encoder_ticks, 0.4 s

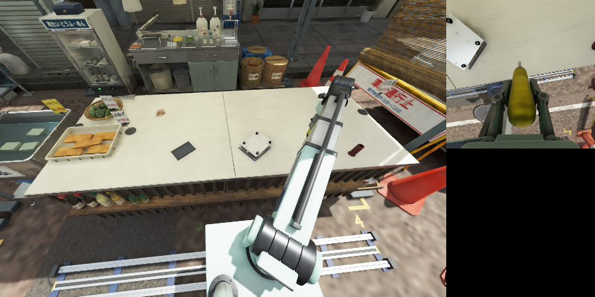R joints 37 104 105 105 -1 -103 -28, 573 -393 289, -1 -2 -100, -15 -99 2, 35. Torso joints 630. Base. Head -5 52. Camera 30 163 852, 61 -6 -79, -9 -100 0
2464,3226,105,105,2033,876,1726,35,630,0,0,2048,1987,2645

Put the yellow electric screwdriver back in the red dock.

2553,3222,140,140,2033,885,1675,0,630,0,0,2048,1986,2645
